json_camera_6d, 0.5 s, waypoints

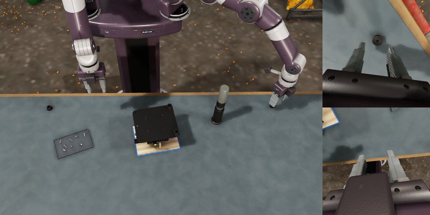R -255 -74 1191, 2 59 80, -100 7 -3, 46. L 505 -32 1316, 0 59 81, 81 -47 34, 46. Base. Camera 1101, -1 -59 -81
{"right": {"position": [-0.255, -0.074, 1.191], "rotation": [0.068, 0.802, -0.593, -0.998, 0.065, -0.026], "gripper": 0.046}, "left": {"position": [0.505, -0.032, 1.316], "rotation": [-0.580, -0.656, 0.482, 0.814, -0.471, 0.340], "gripper": 0.046}, "base": [0.000, 0.000, 0.000]}

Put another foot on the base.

{"right": {"position": [-0.375, -0.082, 1.198], "rotation": [-0.081, 0.802, -0.592, -0.997, -0.059, 0.057], "gripper": 0.046}, "left": {"position": [0.505, -0.032, 1.316], "rotation": [-0.569, -0.665, 0.484, 0.822, -0.464, 0.330], "gripper": 0.046}, "base": [0.000, 0.000, 0.000]}
